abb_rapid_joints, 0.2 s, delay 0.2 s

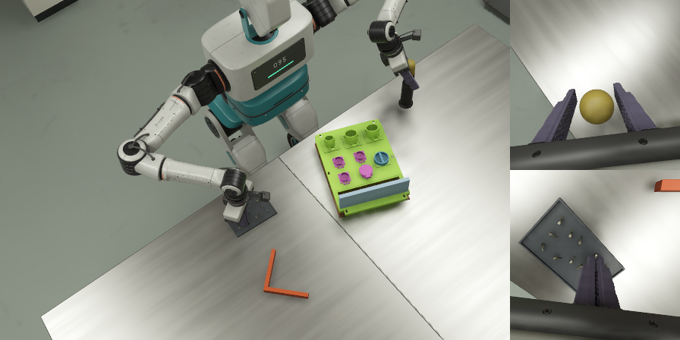R joints 110 72 -112 114 -85 88 6, 388 -358 16, -5 -3 -100, 57 -82 -1, 2. L joints 139 62 -123 131 -88 98 -60, 378 346 132, 21 37 -91, 86 -52 -1, 62. Torso joints 204. Base. Camera 1211 -631 1663, -49 21 -85, 58 80 -14
T_ROB_R: MoveAbsJ [110.1,71.8,-112.3,113.7,-85.1,87.7,5.9], vmax, fine, tool0;
T_ROB_R: g_MoveTo 1.9;
T_ROB_L: MoveAbsJ [138.7,61.9,-122.6,130.9,-87.7,98.5,-60.1], vmax, fine, tool0;
T_ROB_L: g_MoveTo 61.7;
Set_torso [203.5];
Set_base [0.0,0.0,0.0];

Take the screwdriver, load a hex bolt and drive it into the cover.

T_ROB_R: MoveAbsJ [110.0,71.8,-112.4,113.7,-85.2,87.6,5.9], vmax, fine, tool0;
T_ROB_R: g_MoveTo 0.0;
T_ROB_L: MoveAbsJ [138.7,62.0,-122.6,130.8,-87.9,98.4,-60.2], vmax, fine, tool0;
T_ROB_L: g_MoveTo 23.7;
Set_base [0.0,0.1,0.0];
